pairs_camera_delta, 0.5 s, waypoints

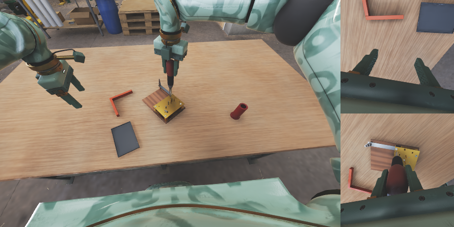R 1 -180 482, 0 54 84, 91 35 -22, 35. L -350 -66 434, 0 54 84, 29 80 -52, 80. Base. Camera 513, 0 -54 -84

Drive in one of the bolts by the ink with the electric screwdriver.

R: position x=+0 y=+3 z=+5 rotation rx=-0.8 ry=-0.1 rz=+0.5 grip=-10 | L: position x=+0 y=+0 z=+0 | base forward=+0 left=+0 turn_left=+0.0
